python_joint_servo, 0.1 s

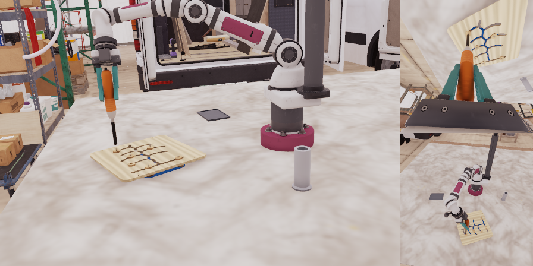R joints 12 57 39 -10 106 -135, 544 -19 203, 3 41 -91, -100 6 -1, 31. Camera 439 1155 443, -13 -94 -31, -99 15 -6
arm.servo_j([0.216, 0.999, 0.689, -0.167, 1.842, -2.350])
arm.gripper.move(0.031)

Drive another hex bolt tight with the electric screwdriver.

arm.servo_j([0.216, 0.998, 0.693, -0.165, 1.839, -2.349])
arm.gripper.move(0.000)
